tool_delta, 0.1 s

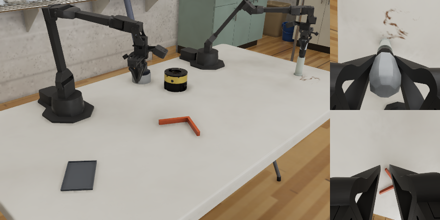R -94 515 1283, 0 100 0, 24 0 97, 16. L 766 550 1867, 1 100 0, -52 1 -86, 33. Camera 703, 1 45 89, 100 -2 0

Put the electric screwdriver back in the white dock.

R500500500500500500500 L500500499500500500527
